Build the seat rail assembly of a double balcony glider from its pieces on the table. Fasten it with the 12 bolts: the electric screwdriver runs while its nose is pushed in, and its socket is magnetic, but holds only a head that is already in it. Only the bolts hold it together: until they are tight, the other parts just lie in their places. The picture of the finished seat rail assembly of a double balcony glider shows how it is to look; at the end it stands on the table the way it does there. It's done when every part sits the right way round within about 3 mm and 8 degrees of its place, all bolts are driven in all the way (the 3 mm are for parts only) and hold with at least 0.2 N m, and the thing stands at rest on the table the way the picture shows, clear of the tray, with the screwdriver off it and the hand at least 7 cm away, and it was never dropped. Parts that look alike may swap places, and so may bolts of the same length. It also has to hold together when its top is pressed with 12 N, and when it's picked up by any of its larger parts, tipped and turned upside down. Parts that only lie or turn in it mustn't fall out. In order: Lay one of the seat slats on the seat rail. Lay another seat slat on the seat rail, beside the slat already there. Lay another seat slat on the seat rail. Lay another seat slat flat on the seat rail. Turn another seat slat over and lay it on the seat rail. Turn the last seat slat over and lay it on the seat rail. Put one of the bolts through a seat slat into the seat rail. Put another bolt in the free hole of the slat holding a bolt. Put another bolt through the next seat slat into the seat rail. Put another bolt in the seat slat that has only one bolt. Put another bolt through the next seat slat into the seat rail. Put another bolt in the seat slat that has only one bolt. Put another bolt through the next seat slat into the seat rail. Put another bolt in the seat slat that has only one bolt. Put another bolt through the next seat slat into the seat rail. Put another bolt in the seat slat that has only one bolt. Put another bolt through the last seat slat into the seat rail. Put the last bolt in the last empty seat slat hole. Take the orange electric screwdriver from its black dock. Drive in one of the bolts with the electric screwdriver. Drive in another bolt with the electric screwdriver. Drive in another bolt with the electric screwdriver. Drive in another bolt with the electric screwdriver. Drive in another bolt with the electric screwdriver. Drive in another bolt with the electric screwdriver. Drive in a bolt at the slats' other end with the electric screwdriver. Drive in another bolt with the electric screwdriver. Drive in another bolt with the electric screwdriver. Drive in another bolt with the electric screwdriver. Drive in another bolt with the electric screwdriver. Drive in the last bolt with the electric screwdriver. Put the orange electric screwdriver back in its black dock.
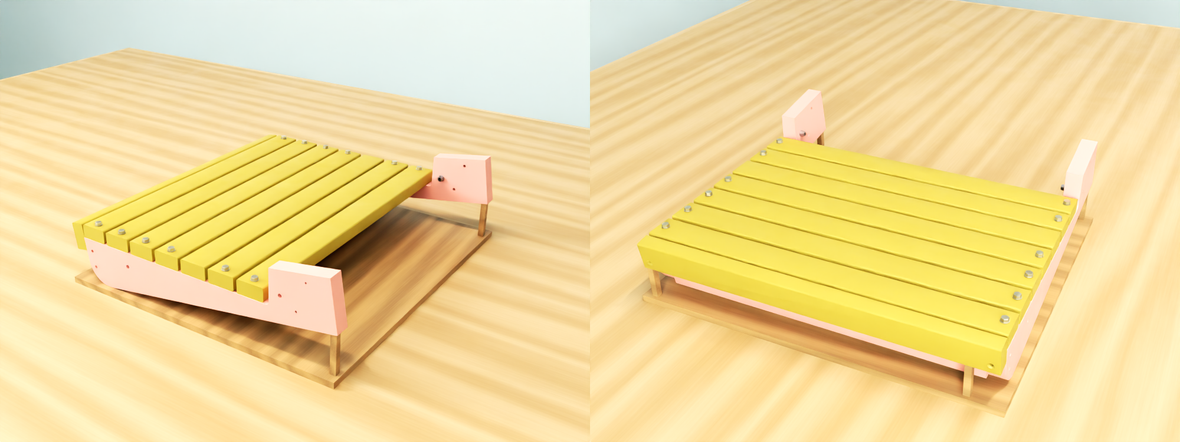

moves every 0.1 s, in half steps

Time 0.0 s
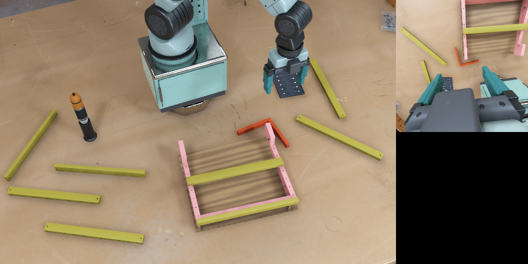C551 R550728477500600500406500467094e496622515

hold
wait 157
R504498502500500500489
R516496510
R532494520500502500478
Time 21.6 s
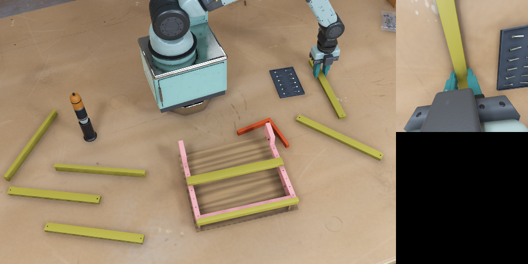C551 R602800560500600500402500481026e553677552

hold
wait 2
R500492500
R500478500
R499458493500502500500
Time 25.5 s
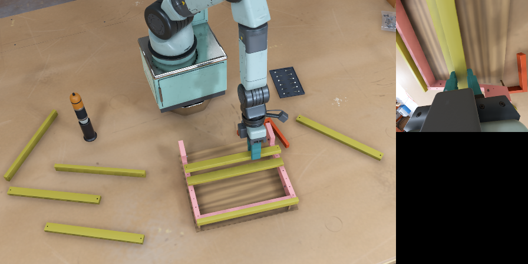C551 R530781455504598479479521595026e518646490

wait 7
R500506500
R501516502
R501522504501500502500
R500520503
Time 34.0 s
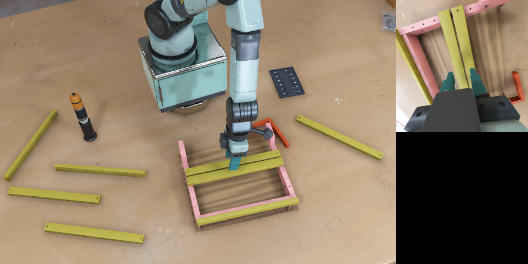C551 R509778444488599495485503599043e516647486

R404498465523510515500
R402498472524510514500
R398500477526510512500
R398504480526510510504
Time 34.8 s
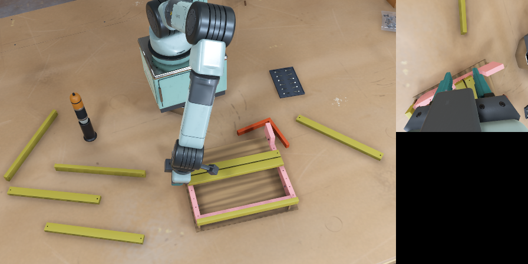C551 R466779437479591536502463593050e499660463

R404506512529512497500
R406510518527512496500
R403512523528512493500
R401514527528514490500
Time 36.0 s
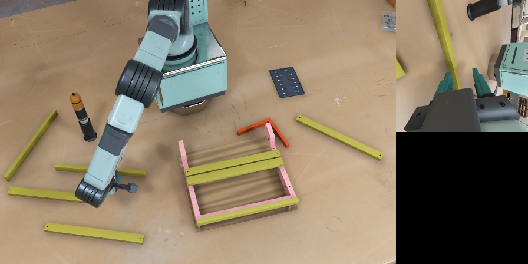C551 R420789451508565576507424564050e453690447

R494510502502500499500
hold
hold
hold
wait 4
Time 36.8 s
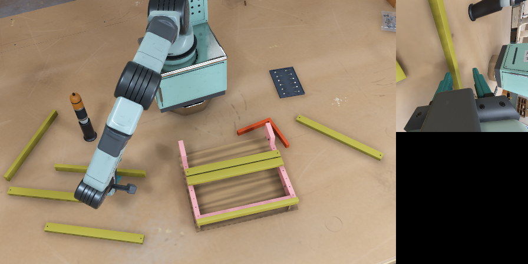C551 R420790451509564576507423564050e453692447

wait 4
R498500501498500501500
R496500501493500501500
R493502501486500501500
R488502502478500502500
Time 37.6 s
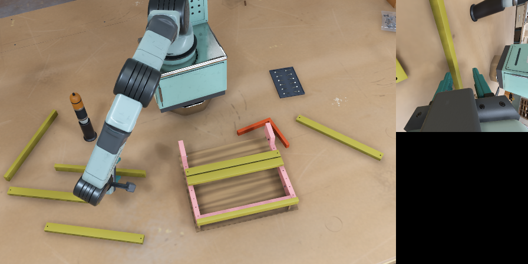C551 R419790451508568573507427568050e452689447

R484502500470500504500
R482502500464500504500
R480502498463502505500
R480500498463502505500
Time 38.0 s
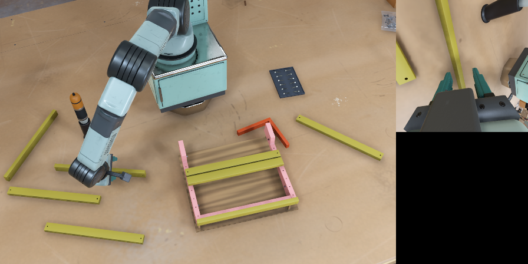C551 R415791451506584554510445583050e451677451

R480500498460500505500
R479500499460500505500
R480498498463500505500
R480498498464500506500
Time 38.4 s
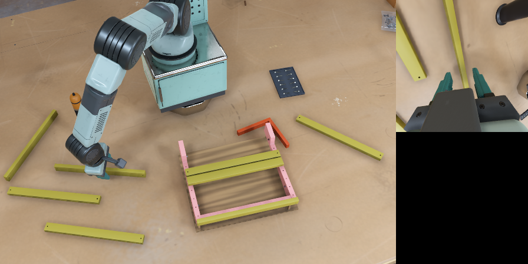C551 R411791451503596528511472595050e444665458

R482498500465500505500
R484498500471500503500
R486498499474502503500
R490504498481502502500
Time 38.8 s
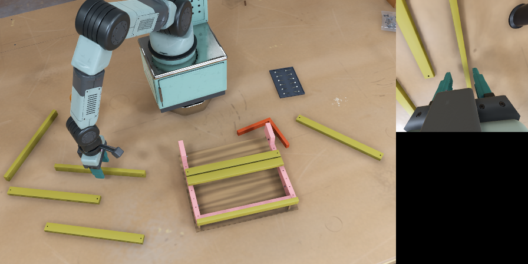C551 R407790451500600506513494599050e434657466

R494512499488500502500
R497524500493500501500
R499530498
R498522491
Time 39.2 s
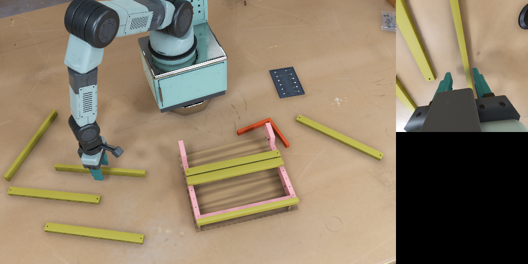C551 R406795451499600500513500599050e428659468

R499510486
R496502483
R498502481
R499500483
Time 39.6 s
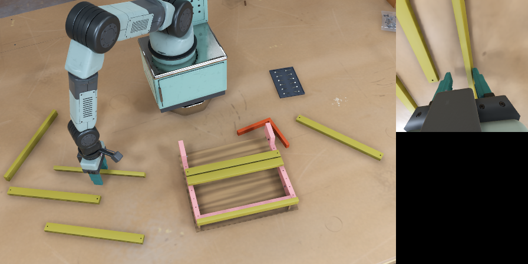C551 R406796447499600500513500599050e429661466

R499500486
hold
hold
R500500500
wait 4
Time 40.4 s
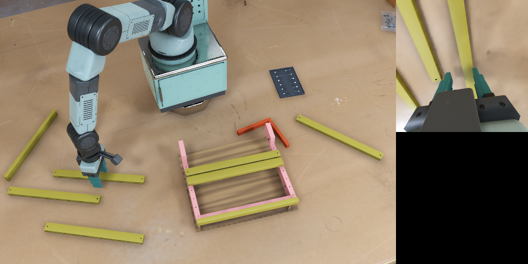C551 R406796445499600500513500599050e430662465

R500496500
R502482499
R504468499500500500497e522476505
R506464501500500500507
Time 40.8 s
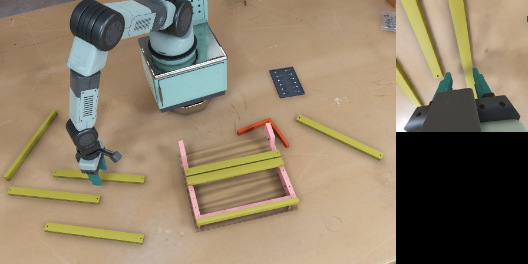C551 R406791445499600500513500599050e432659466

R515468503500500500490
R538478505500500500488
R556490505
R559502509
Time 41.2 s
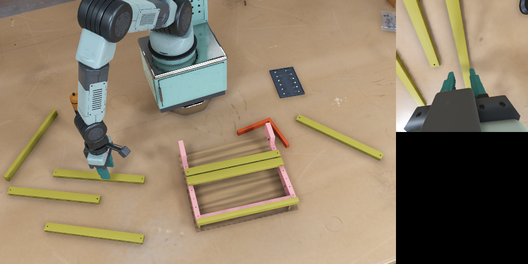C551 R415788446499600500513500599036e438654467

R547510510
R532514507
R517514504
R504510502
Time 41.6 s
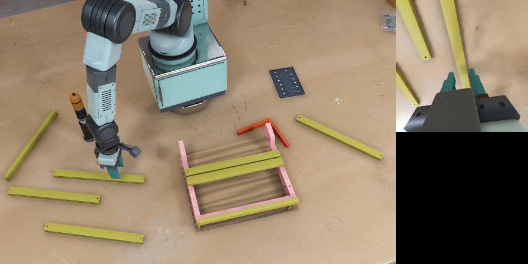C551 R420790448499600500513500599036e440654466

R500504500
hold
hold
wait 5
R500504500
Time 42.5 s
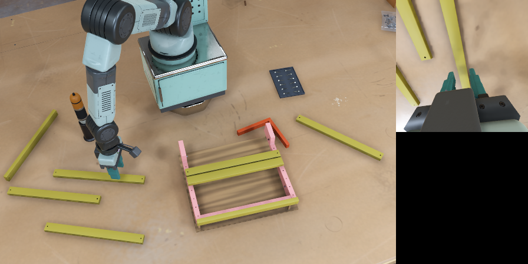C551 R420790448499600500513500599036e439654466

R500514500
R500526500
R499532498500498500500
R497534500
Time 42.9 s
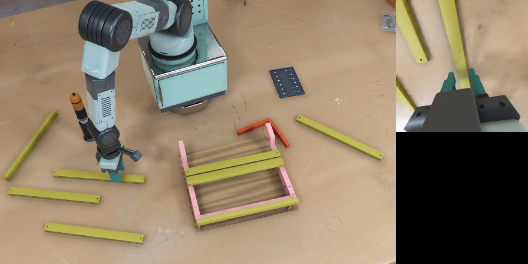C551 R420796448500600500512500599036e437658464

R498526501
R500516500
hold
R500502500500500500464
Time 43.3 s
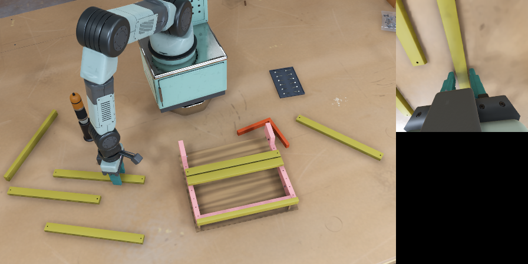C551 R420799448499600500512500599036e435662462

hold
hold
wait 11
R500498500
R499486498
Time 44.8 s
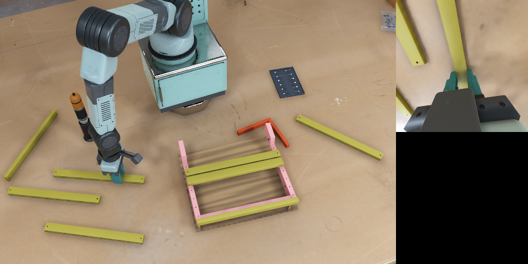C551 R420799448500600500512500599026e435661463

R502470496
R512452493
R524442488498498501500
R544444482500496503500
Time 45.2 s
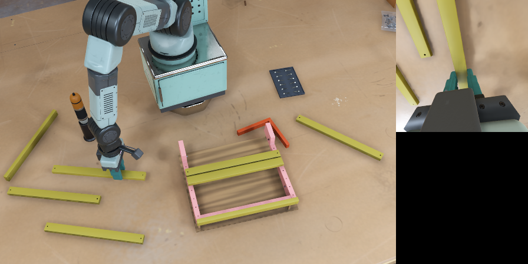C551 R423790446499600499511501599026e441654465

R566452477500494503500
R585456471498492504500
R595464474495492504500
R597472480495492504500
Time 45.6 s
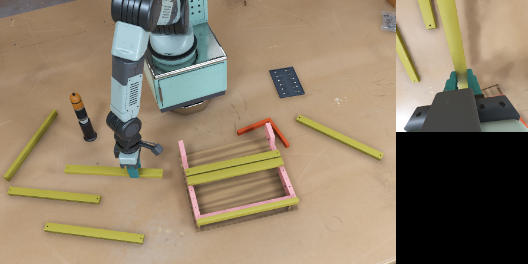C551 R440781441497600497506503600026e460646467

R597478485497492503500
R599484488496490501500
R602488491496490501500
R601490497496492501500
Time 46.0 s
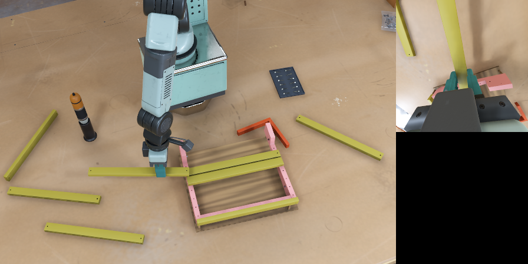C551 R461777438496600494500506600026e476643470

R605490502494492499500
R603490511494492499500
R606490516494490499500
R603492519494490499500
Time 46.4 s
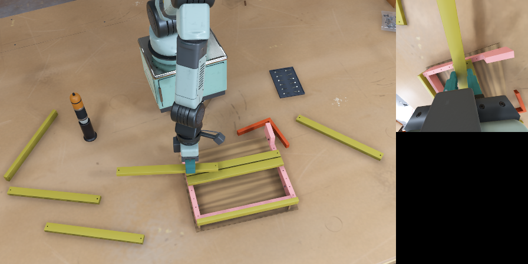C551 R483775440497599490494510599026e491641476

R602494523494492499500
R599498530494492499500
R596500535495490497500
R594498542495490497500
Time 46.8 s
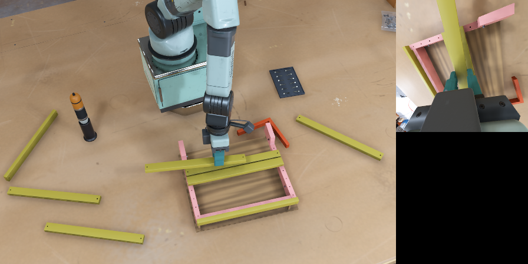C551 R504774446499599486487514598026e504640484

R591496547495490497500
R580498550496492498500
R573502548497492497500
R560504541497494497500
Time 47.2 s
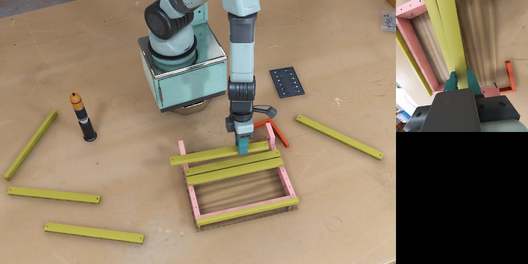C551 R522774457502598483481517597026e514640494

R545504533497496497500
R530506524
R518506516499498498500
R509504508
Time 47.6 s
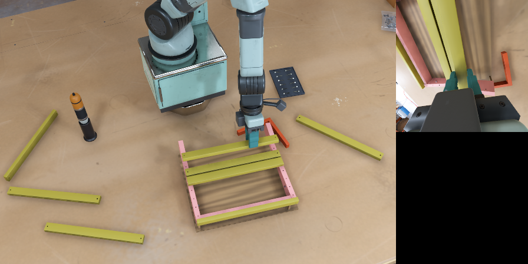C551 R529776462504598481480519596026e517640496

hold
hold
hold
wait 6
R498504501
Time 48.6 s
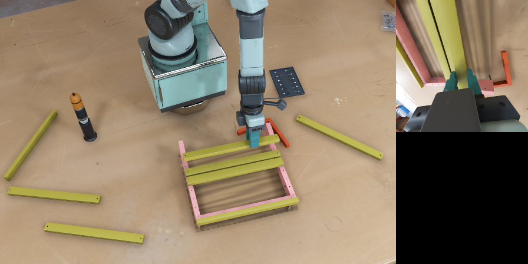C551 R529776462505598481480519596026e516640496

R498516501
R497530500
R496538498
R496536498
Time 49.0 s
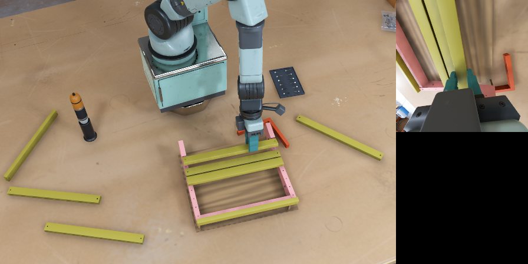C551 R529782462504598481480519596026e516644490

R499528498
R500516500
R500506500
hold
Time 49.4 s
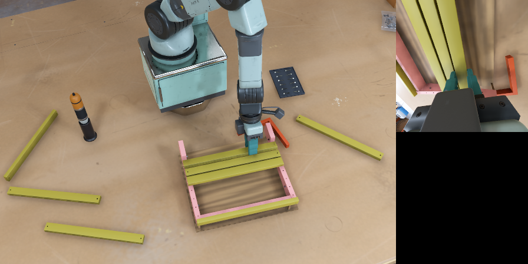C551 R529785462505598481480519596026e516648485

hold
R500500500500500503500
hold
hold
hold
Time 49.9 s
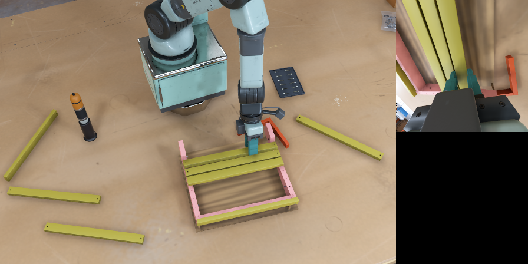C551 R529786462504598481479519596026e517648486

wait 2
R500502500
R500504500
hold
R500502500500500500515
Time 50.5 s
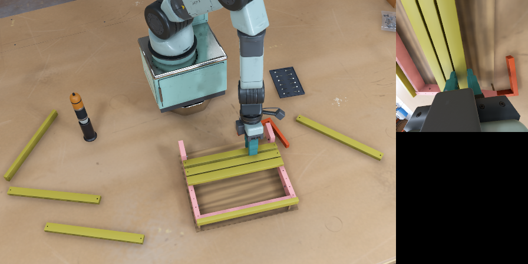C551 R529786462504598481479519596026e517648486

R500500500500500500506
hold
hold
hold
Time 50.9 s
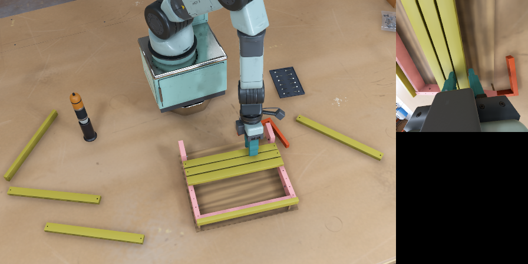C551 R529786462504598481479519596032e517648486

hold
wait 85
R500494500
R501482502
R500472500
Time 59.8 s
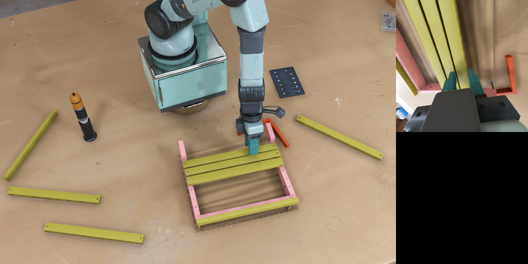C551 R529784462504598481479519596032e517647487

R500472497
R494476487501502502504
R485486469501504502500
R472492448501506502500
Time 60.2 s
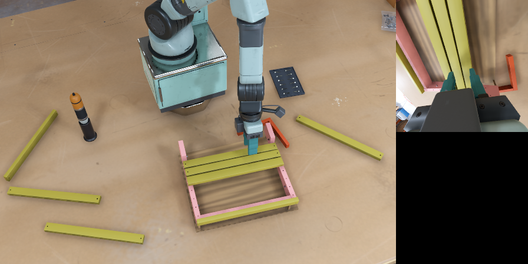C551 R527779458503598482481518596036e517644492

R457496429504508502500
R448498418505508503500e496518473
R440498415505510503500
R438498419504510502500
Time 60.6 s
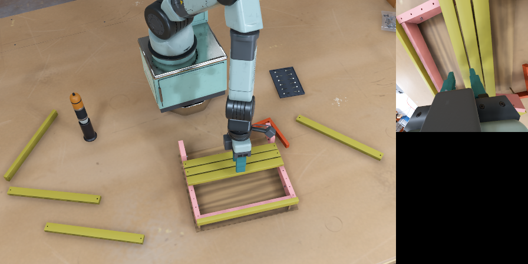C551 R516779441500599485487514598036e516647486

R431498417504510502500
R430500421504508502500
R427504428504508502500
R421504433504508502500
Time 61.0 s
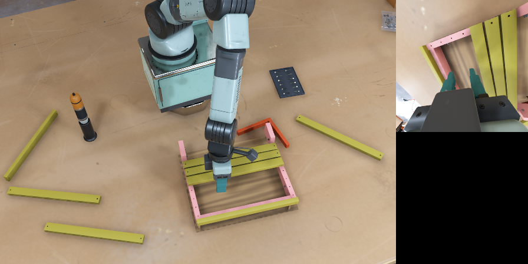C551 R500779424498599489493511599036e510652476

R414504436504508502500
R413504442504508499500
R409504446504508499500
R411502452503508500500
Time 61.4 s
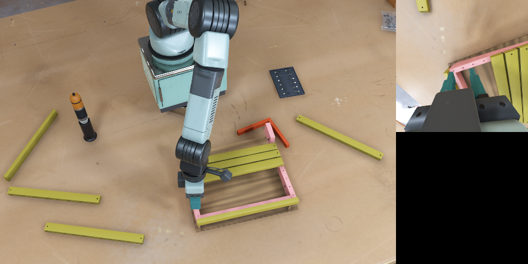C551 R482780412497600493499507600036e500657466

R409502453503508500500
R409504456504508499500
R406506461504508499500
R405508467503508497500
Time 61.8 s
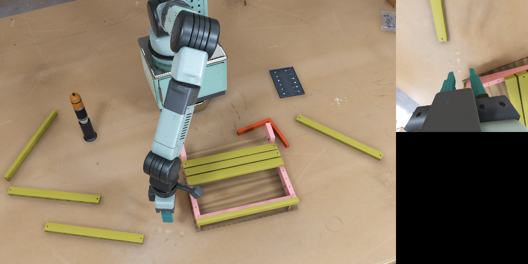C551 R462781403497600496505504600036e489663458

R402514475502508499500
R403516479502508499500
R404518481503506497500
R405516482503506497500
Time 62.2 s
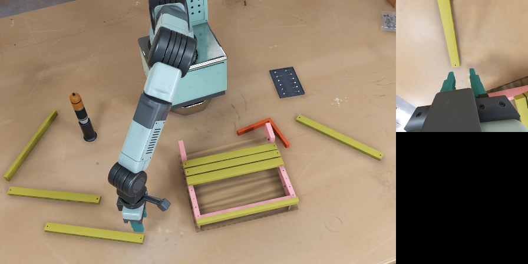C551 R441784398499600498510502599036e475670452

R412516487502506499500
R427516490502506499500
R442520493
R457522494500502500500
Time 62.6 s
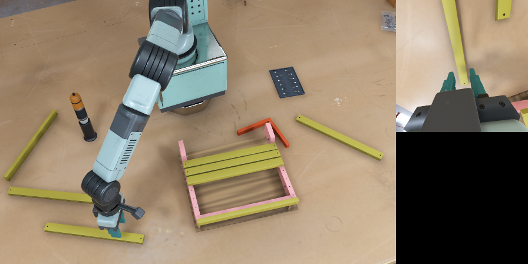C551 R427788396500600500514500599036e464678449

R475518498500502500500
R486514499
hold
hold
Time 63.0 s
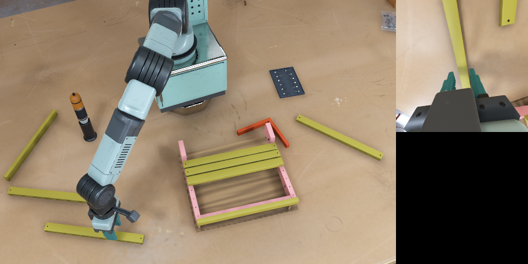C551 R424790396500600500514500599036e461681448

hold
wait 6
R500506500
R498516501500502500500
R497528503
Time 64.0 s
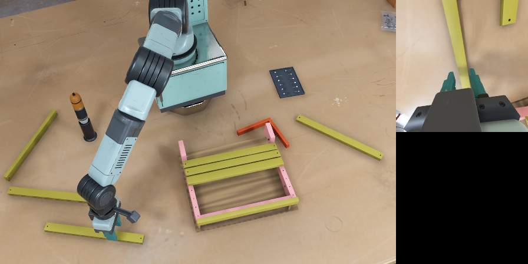C551 R424792396500600500515500599036e461682448

R497536503
R498534501
R498524501
R500514500
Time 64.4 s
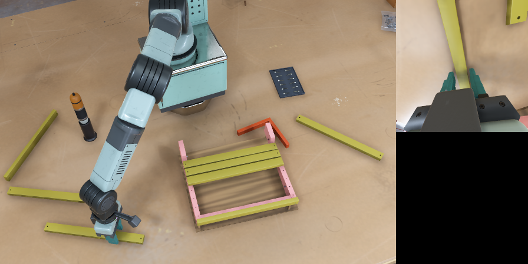C551 R424799396500600500515500599036e460687447

hold
R500502500500502500464
hold
hold
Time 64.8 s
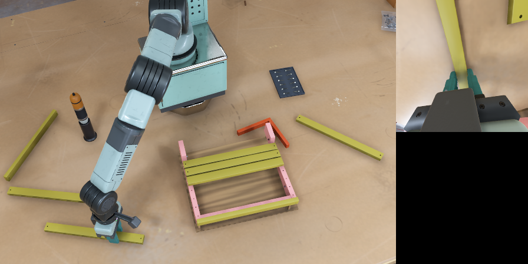C551 R424799396500600500516500599026e460687447

hold
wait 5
Re490496500
hold
hold
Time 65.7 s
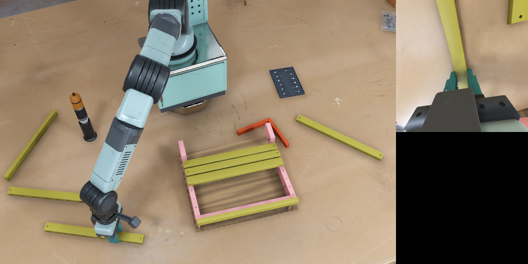C551 R424799396500600500516500599026e458687447

hold
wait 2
R500488500
R500472500
R509452498
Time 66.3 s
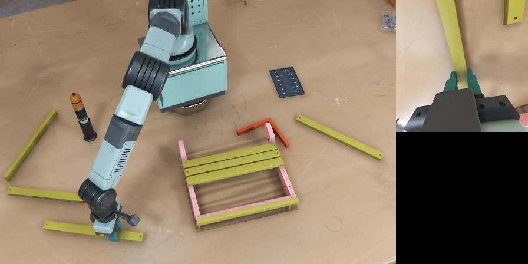C551 R424795396500600500516500599026e459684447

R522442498500498500500
R544440497502496499500
R566446498504494499500
R584456498504494499500
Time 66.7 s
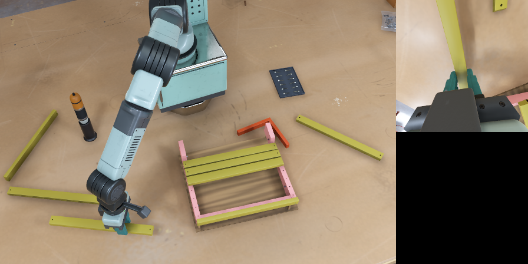C551 R435784396501600501513499599026e465675450

R589466502504492499500
R595472505504492499500
R597476508504492499500
R601478513504492499500
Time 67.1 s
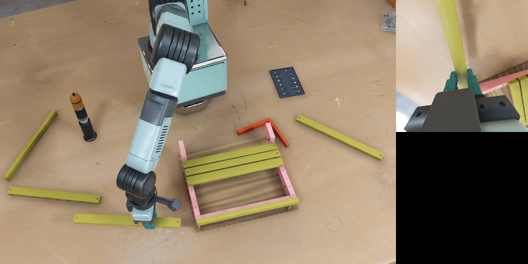C551 R455778397502600504507496600026e478669453

R599480517504492499500
R598484518504490499500
R599484520504490499500
R596490525504492499500
